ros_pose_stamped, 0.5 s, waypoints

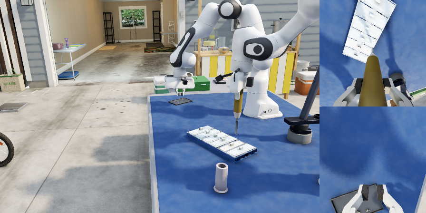R 491 -559 850, 1 36 -93, 97 23 9, 15. L 309 6 998, 1 -1 -100, -56 -83 1, 35. Camera 710 1048 1322, -5 -94 -33, -100 6 -3
right_pose: {position: {x: 0.4908, y: -0.5586, z: 0.8497}, orientation: {x: -0.605, y: -0.776, z: -0.145, w: 0.109}}
right_gripper: {position: 0.0150}
left_pose: {position: {x: 0.3087, y: 0.0062, z: 0.9982}, orientation: {x: 0.956, y: -0.293, z: 0.004, w: 0.004}}
left_gripper: {position: 0.0346}

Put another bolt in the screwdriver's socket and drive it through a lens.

right_pose: {position: {x: 0.4782, y: -0.6670, z: 0.8119}, orientation: {x: -0.583, y: -0.812, z: -0.022, w: 0.012}}
left_pose: {position: {x: 0.3090, y: 0.0063, z: 0.9936}, orientation: {x: 0.956, y: -0.294, z: 0.003, w: 0.003}}
left_gripper: {position: 0.0246}
